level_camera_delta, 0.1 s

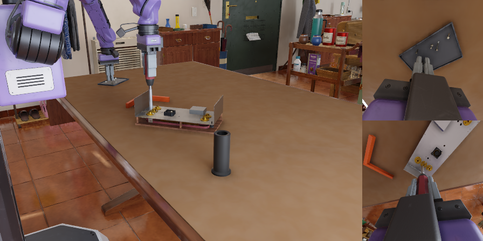R -109 226 1073, -1 100 -1, 44 0 -90, 28. L -368 366 1618, -1 100 3, 90 0 44, 8. Base. Camera 1155, -1 35 94, 100 2 0

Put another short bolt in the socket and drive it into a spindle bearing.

R498500500501500500472 L500500500500500500501 B500500500
